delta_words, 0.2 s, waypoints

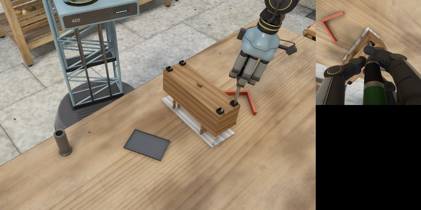R 267 599 732, -18 98 3, -32 -3 -95, 23, tips 0 -16 176, 30 -2 174, 0 30 178, -30 -3 176. Base. Camera 1638, 0 71 71, 100 0 0

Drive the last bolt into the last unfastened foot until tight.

R left 1 down 6 tipaway 0 close 14t500513495i500500500m500479493r500499500 B500500500
